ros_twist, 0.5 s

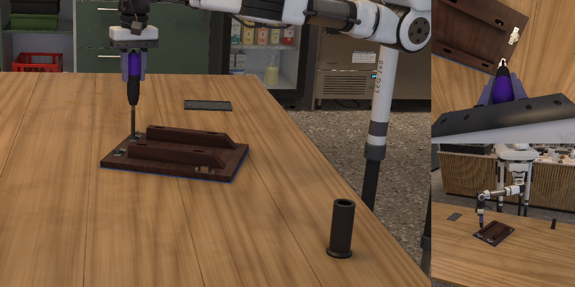R 723 -406 187, -1 0 -100, 99 -14 -1, 31. Base. Camera 1482 1165 591, -51 -80 -31, -85 53 5

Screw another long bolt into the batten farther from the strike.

twist: {linear: {x: 0.000, y: -0.001, z: 0.000}, angular: {x: 0.01, y: 0.00, z: 0.69}}
gripper: {position: 0.000}
cmd_vel: {linear: {x: 0.000, y: 0.000}, angular: {z: 0.000}}
